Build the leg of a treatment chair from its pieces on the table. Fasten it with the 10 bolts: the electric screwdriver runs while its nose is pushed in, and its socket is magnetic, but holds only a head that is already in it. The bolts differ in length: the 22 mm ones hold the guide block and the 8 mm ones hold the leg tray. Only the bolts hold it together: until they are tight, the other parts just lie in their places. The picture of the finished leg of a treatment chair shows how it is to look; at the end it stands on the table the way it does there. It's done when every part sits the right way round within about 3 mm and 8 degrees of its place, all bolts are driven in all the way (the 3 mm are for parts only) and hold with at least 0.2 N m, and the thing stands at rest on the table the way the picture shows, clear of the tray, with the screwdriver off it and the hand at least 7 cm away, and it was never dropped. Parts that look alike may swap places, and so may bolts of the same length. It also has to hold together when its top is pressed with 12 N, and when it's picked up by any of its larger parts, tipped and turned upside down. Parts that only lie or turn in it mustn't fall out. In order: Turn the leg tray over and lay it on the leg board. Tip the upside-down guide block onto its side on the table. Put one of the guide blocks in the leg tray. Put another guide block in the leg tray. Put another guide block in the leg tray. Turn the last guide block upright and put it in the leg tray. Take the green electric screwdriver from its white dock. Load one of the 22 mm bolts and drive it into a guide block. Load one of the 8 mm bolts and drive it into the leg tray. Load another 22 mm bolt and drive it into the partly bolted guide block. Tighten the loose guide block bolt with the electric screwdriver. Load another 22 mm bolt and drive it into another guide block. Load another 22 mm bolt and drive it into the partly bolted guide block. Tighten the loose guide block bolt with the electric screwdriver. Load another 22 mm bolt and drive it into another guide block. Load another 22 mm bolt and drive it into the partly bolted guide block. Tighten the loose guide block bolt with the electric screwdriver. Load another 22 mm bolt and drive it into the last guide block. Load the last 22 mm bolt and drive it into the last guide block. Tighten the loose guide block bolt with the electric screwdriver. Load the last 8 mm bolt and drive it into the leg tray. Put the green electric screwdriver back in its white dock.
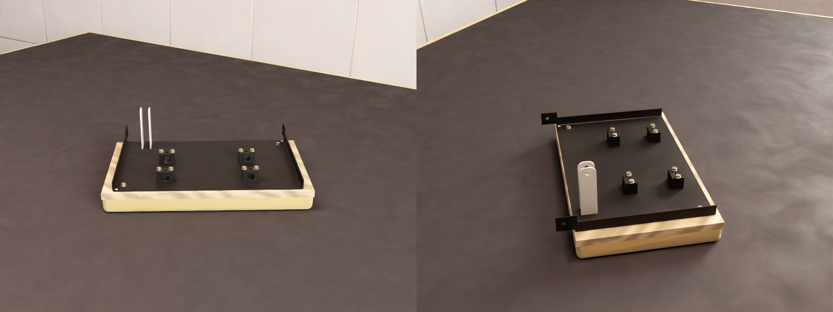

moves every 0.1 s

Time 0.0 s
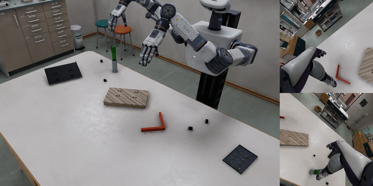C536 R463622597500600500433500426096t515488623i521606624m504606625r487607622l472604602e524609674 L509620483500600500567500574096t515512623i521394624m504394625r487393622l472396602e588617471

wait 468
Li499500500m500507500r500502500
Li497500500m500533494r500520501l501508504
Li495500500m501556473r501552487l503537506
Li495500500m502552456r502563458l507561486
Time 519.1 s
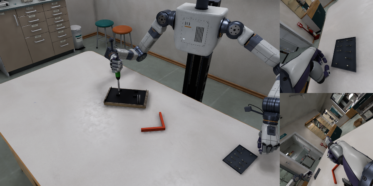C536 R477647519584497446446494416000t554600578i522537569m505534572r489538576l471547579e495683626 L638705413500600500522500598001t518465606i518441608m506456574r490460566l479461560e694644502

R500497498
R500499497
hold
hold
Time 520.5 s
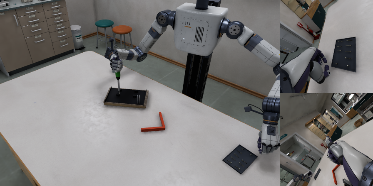C536 R477647519584497446446493416000t554600578i522537569m505534572r489538576l471547579e495683626 L638705413500600500522500598001t518465606i518441608m506456574r490460566l479461560e694644502

hold
hold
hold
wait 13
R500499499
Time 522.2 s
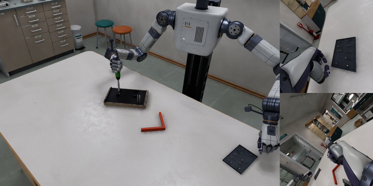C536 R477647519584497446446493416000t554600578i522537569m505534572r489538576l471547579e495683626 L638705413500600500522500598001t518465606i518441608m506456574r490460566l479461560e694644502

hold
R501498500
hold
R500498502
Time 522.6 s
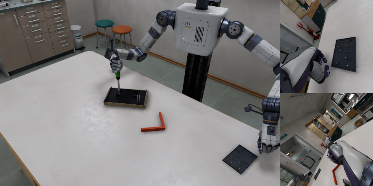C536 R477646518584497446446493416000t554600578i522537569m505534572r489538576l471547579e495683626 L638705413500600500522500598001t518465606i518441608m506456574r490460566l479461560e694644502

R499499502
R498499501
R499499499
R499498498
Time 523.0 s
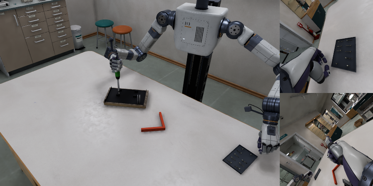C536 R476646519584497446446493416000t554600578i522537569m505534572r489538576l471547579e495683626 L638705413500600500522500598001t518465606i518441608m506456574r490460566l479461560e694644502

R501498498
hold
R502499500
R501499501
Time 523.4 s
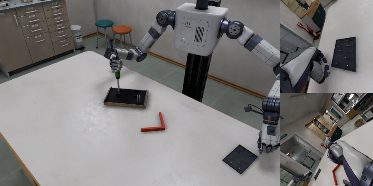C536 R477646518584497446446493416000t554600578i522537569m505534572r489538576l471547579e495683625 L638705413500600500522500598001t518465606i518441608m506456574r490460566l479461560e694644502

hold
R500499501
hold
hold
hold
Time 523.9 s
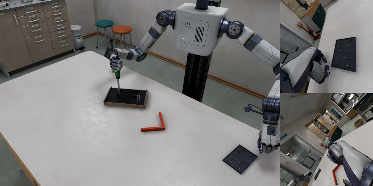C536 R477645518584497446446493416000t554600578i522537569m505534572r489538576l471547579e495683625 L638705413500600500522500598001t518465606i518441608m506456574r490460566l479461560e694644502

Re505503494
hold
hold
hold
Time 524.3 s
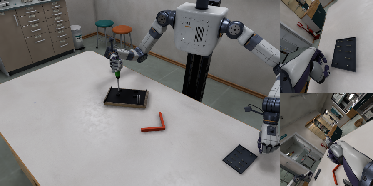C536 R477646518584497446446493416000t554600578i522537569m505534572r489538576l471547579e496684624 L638705413500600500522500598001t518465606i518441608m506456574r490460566l479461560e694644502

hold
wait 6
R501499500
hold
R502498500499500501500
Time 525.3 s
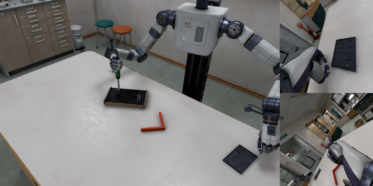C536 R477645518584497446446493416000t554600578i522537569m505534572r489538576l471547579e496684624 L638705413500600500522500598001t518465606i518441608m506456574r490460566l479461560e694644502

R502498501
R501498502
R500499502
R499499502
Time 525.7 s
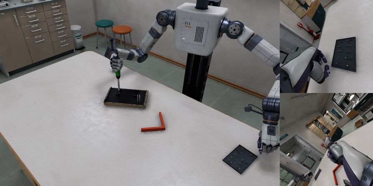C536 R477645519584496446446491416000t554600578i522537569m505534572r489538576l471547579e497684624 L638705413500600500522500598001t518465606i518441608m506456574r490460566l479461560e694644502

R498499500
R498498499
R499498498
R501498498
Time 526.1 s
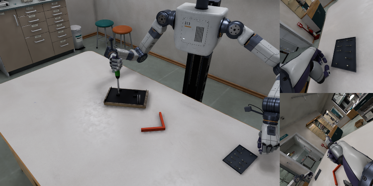C536 R477645519584496446446492416000t554600578i522537569m505534572r489538576l471547579e496684624 L638705413500600500522500598001t518465606i518441608m506456574r490460566l479461560e694644502

R502499499
R502498500
R501499501
R500499501
R500499501
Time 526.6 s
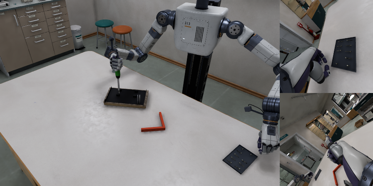C536 R477644518584496446446492416000t554600578i522537569m505534572r489538576l471547579e496684624 L638705413500600500522500598001t518465606i518441608m506456574r490460566l479461560e694644502

hold
hold
hold
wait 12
R500499500501500500500
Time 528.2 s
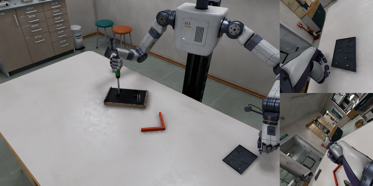C536 R477644519584496446446492416000t554600578i522537569m505534572r489538576l471547579e496684624 L638705413500600500522500598001t518465606i518441608m506456574r490460566l479461560e694644502

hold
R501499500
R502498501
R501498502
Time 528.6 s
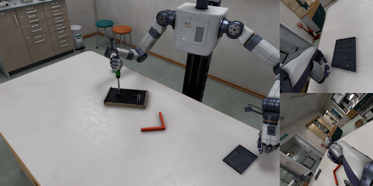C536 R477644519584496446446492416000t554600578i522537569m505534572r489538576l471547579e496683624 L638705413500600500522500598001t518465606i518441608m506456574r490460566l479461560e694644502

R499498502
R498499501
R498499500
R499499499
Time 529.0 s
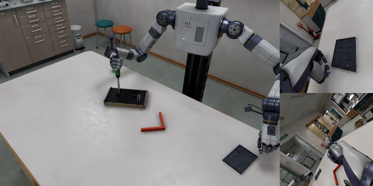C536 R477644519584496446446492416000t554600578i522537569m505534572r489538576l471547579e496683624 L638705413500600500522500598001t518465606i518441608m506456574r490460566l479461560e694644502

R500498498
R501498498
R502498499
hold
